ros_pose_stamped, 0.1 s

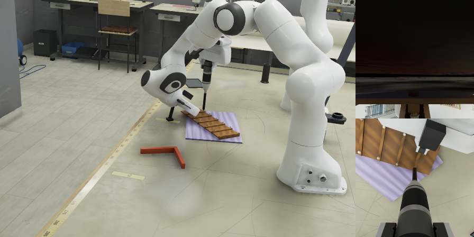R 461 -78 220, 1 -1 -100, 87 -50 1, 37. L 507 -40 35, -60 -56 -57, 68 -73 0, 0. Camera 202 1715 701, 19 -91 -37, -97 -23 7
right_pose: {position: {x: 0.4613, y: -0.0784, z: 0.2198}, orientation: {x: 0.866, y: 0.500, z: 0.001, w: 0.005}}
right_gripper: {position: 0.0366}
left_pose: {position: {x: 0.5073, y: -0.0396, z: 0.0354}, orientation: {x: 0.826, y: 0.323, z: -0.431, w: 0.169}}
left_gripper: {position: 0.0000}

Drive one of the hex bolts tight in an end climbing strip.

right_pose: {position: {x: 0.4613, y: -0.0785, z: 0.2180}, orientation: {x: 0.866, y: 0.500, z: 0.000, w: 0.005}}
right_gripper: {position: 0.0000}
left_pose: {position: {x: 0.5064, y: -0.0393, z: 0.0325}, orientation: {x: 0.826, y: 0.323, z: -0.431, w: 0.168}}
left_gripper: {position: 0.0003}
